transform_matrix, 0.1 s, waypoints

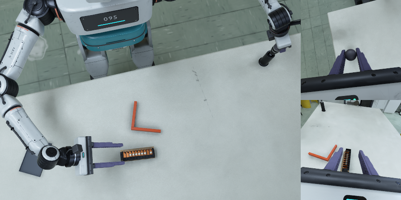R 599 -74 195, 9 82 -56, 99 -11 0, 54. L 300 680 177, 3 44 -90, 100 -7 0, 35. Base. Camera 727 7 1278, -27 7 -96, 22 97 1
right matrix: 0.060 0.994 0.090 0.599 0.555 -0.108 0.825 -0.074 0.830 0.000 -0.558 0.195; gripper: 0.054
left matrix: 0.063 0.998 0.028 0.300 0.897 -0.069 0.437 0.680 0.438 -0.002 -0.899 0.177; gripper: 0.035
base: 0.000 0.000 0.000

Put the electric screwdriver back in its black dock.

right matrix: 0.060 0.995 0.085 0.600 0.556 -0.104 0.825 -0.074 0.829 -0.003 -0.559 0.195; gripper: 0.055
left matrix: 0.064 0.997 0.031 0.299 0.897 -0.071 0.437 0.680 0.438 0.000 -0.899 0.166; gripper: 0.026
